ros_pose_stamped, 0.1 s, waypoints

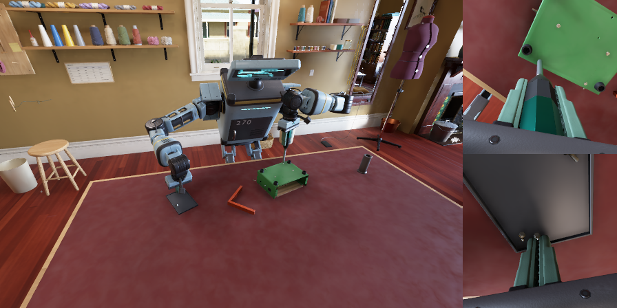R 434 -471 18, -35 -13 -93, 34 -94 0, 2. L 421 80 213, -1 1 -100, 48 -88 -1, 31. Base. Camera 1260 -399 688, -84 20 -51, 23 97 0
right_pose: {position: {x: 0.4339, y: -0.4708, z: 0.0179}, orientation: {x: 0.967, y: 0.169, z: -0.187, w: 0.032}}
right_gripper: {position: 0.0022}
left_pose: {position: {x: 0.4212, y: 0.0795, z: 0.2129}, orientation: {x: -0.969, y: -0.248, z: 0.002, w: 0.006}}
left_gripper: {position: 0.0312}
base: {forward: 0.0000, left: 0.0000, turn_left: 0.000}

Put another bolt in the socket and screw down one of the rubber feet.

right_pose: {position: {x: 0.4333, y: -0.4716, z: 0.0179}, orientation: {x: 0.967, y: 0.169, z: -0.187, w: 0.033}}
right_gripper: {position: 0.0044}
left_pose: {position: {x: 0.4212, y: 0.0795, z: 0.2069}, orientation: {x: -0.967, y: -0.253, z: 0.001, w: 0.005}}
left_gripper: {position: 0.0152}
base: {forward: 0.0000, left: 0.0006, turn_left: 0.000}
